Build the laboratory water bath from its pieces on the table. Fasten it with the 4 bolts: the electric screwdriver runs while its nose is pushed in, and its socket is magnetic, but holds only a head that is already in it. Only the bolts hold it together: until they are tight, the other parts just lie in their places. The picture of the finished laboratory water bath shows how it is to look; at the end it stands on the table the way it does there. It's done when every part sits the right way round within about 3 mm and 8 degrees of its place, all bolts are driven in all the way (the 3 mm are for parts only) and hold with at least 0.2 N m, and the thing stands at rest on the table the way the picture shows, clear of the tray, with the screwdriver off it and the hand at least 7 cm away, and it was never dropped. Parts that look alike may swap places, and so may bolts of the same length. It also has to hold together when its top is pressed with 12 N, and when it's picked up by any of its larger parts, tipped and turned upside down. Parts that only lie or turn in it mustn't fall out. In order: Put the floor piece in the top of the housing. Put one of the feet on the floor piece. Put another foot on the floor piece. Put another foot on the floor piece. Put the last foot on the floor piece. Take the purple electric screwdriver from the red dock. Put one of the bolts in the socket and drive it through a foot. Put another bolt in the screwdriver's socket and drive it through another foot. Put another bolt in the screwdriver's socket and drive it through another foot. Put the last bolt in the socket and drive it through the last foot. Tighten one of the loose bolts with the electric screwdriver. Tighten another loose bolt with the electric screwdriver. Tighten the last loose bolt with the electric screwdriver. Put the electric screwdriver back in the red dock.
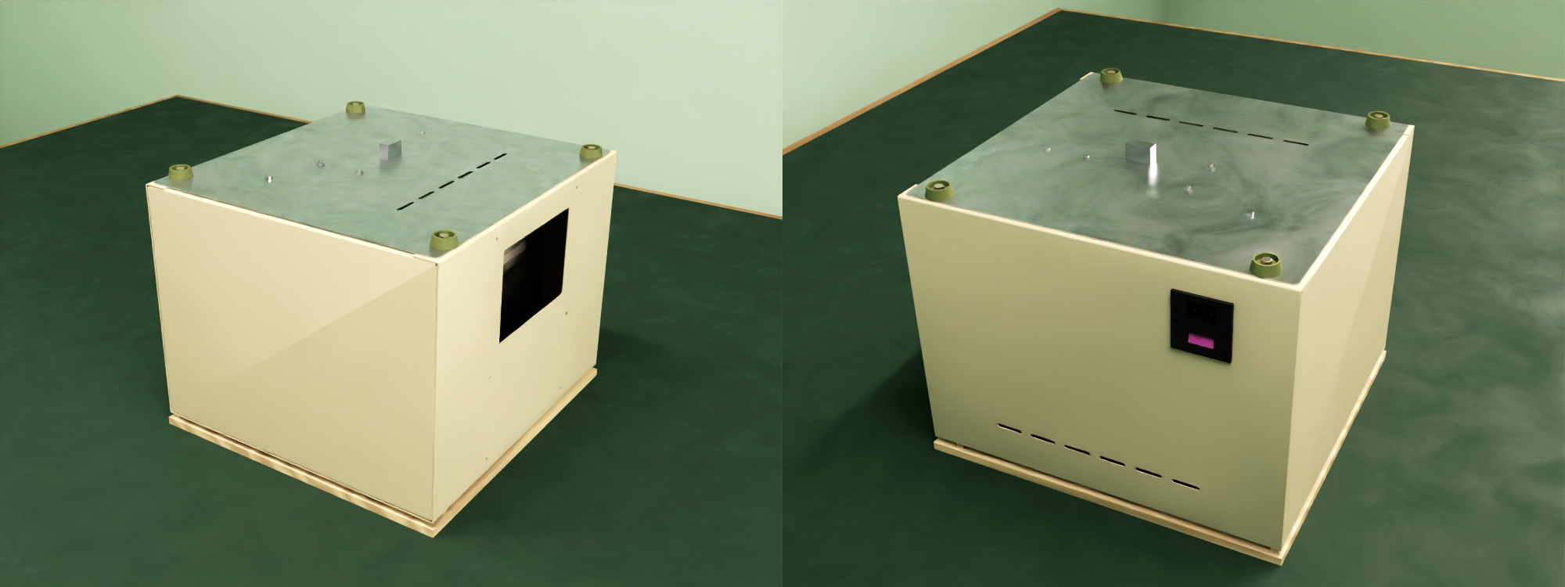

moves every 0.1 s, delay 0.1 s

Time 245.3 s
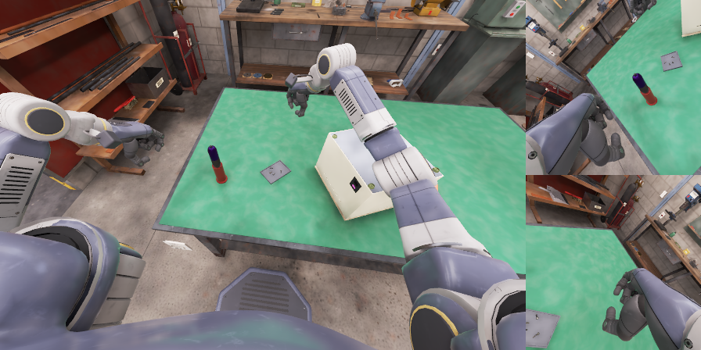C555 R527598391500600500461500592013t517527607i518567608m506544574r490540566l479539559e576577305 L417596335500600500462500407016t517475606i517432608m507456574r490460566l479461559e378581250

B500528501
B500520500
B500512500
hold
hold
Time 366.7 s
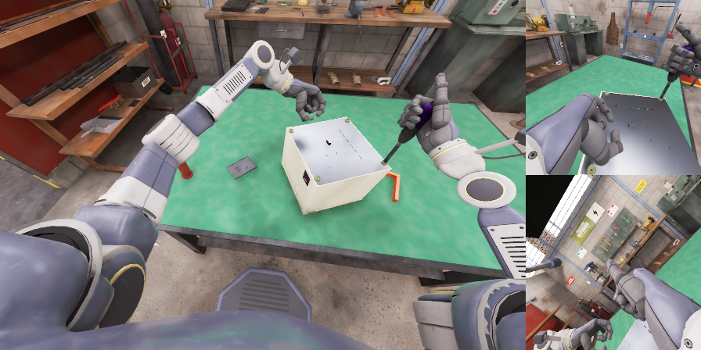C554 R579559342422493562562488577000t566595580i521538572m505532564r489530562l471544574e616592218 L542586364538577448419499441006t518468607i518438607m506457574r490460566l479461559e447570323

R500499497
R501499497
R502499497
R502499498
R503500498
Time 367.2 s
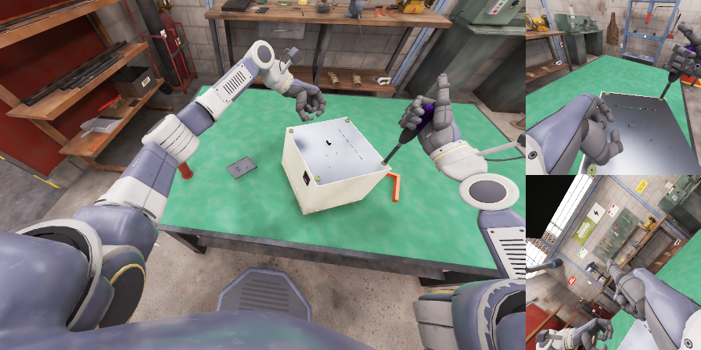C554 R579558341421492561562488578000t566595580i521537572m505532564r489530562l471544574e615595218 L542586364538577448419499441006t518468607i518438607m506457574r490460566l479461559e447570323

R502500499
R502500500
hold
R500500501
R499500501
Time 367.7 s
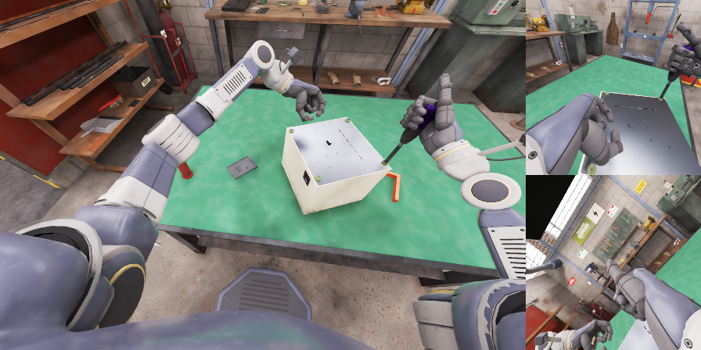C554 R581558342422491562562488577000t566595580i521537572m505532564r489530562l471544574e614596218 L542586364538577448419499441006t518468607i518438607m506457574r490460566l479461559e448570323

R499500501
R498499500
R498499499
R498499498
R497499497
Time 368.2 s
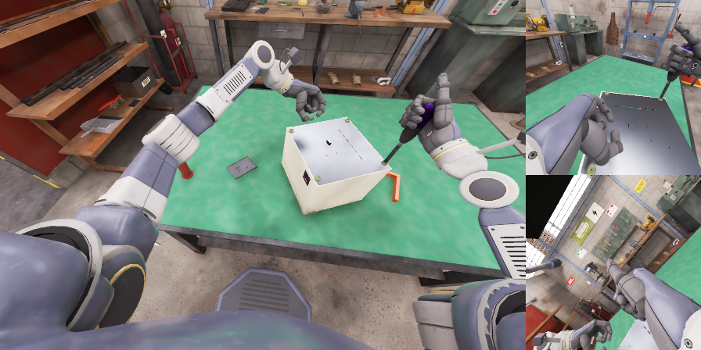C554 R580558343422492562562489577000t566595580i521537572m505532564r489530562l471544574e616594219 L542587364538577448419499441006t518468607i518438607m506457574r490460566l479461559e448570323

hold
hold
hold
hold
hold
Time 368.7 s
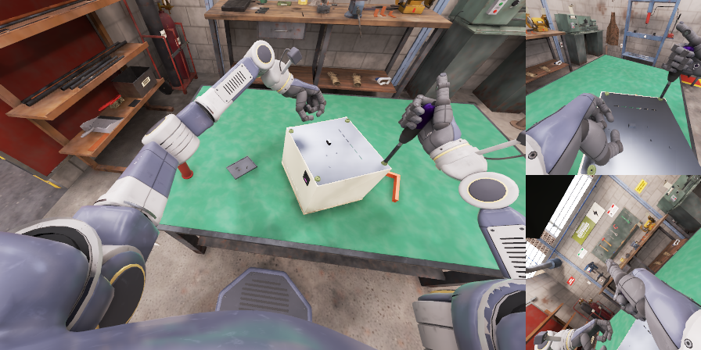C554 R580558342422492562562488577000t566595580i521537572m505532564r489530562l471544574e615594218 L542586364538577448419499441006t518468607i518438607m506457574r490460566l479461559e447570323

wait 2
R499500498
R499501498
R499502499
R499503500
R499503500
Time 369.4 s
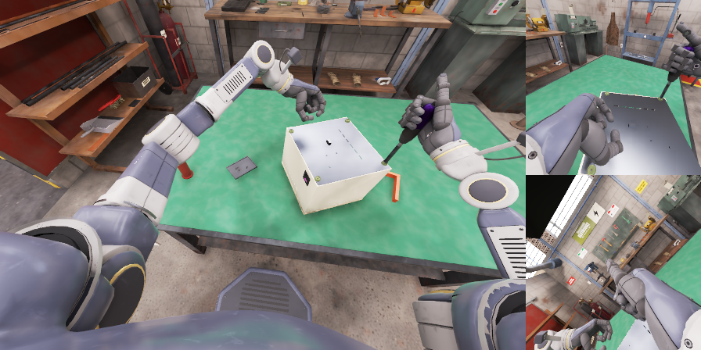C554 R580559342422492562562488577000t566595580i521537572m505532564r489530562l471544574e615595219 L542586364538577448419499441006t518468607i518438607m506457574r490460566l479461559e448570323

R499503499
R499503499
R499503500
hold
hold
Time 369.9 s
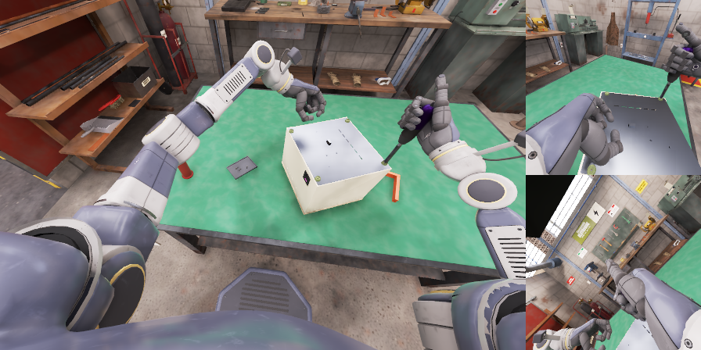C554 R580559342422493562562488577000t566595580i521537572m505532564r489530562l471544574e615595219 L542586364538577448419499441006t518468607i518438607m506457574r490460566l479461559e448570323

hold
hold
hold
R499502499
hold
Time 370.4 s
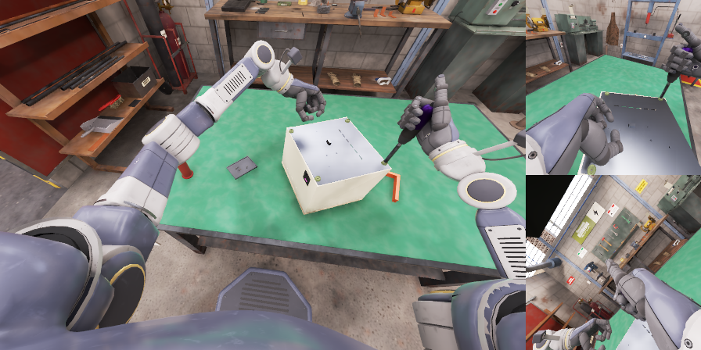C554 R580559342422493562562488577000t566595580i521537572m505532564r489530562l471544574e615595219 L542586364538577448419499441006t518468607i518438607m506457574r490460566l479461559e448570323

hold
hold
hold
R500503499
hold
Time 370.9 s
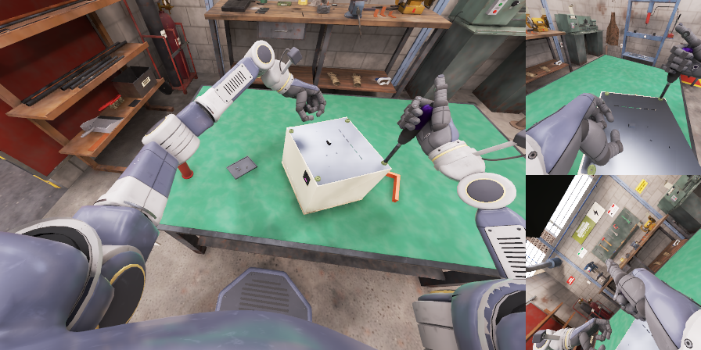C554 R580559342422493562562488578000t566595580i521537572m505532564r489530562l471544574e615595219 L542586364538577448419499441006t518468607i518438607m506457574r490460566l479461559e448570323

hold
hold
hold
hold
hold
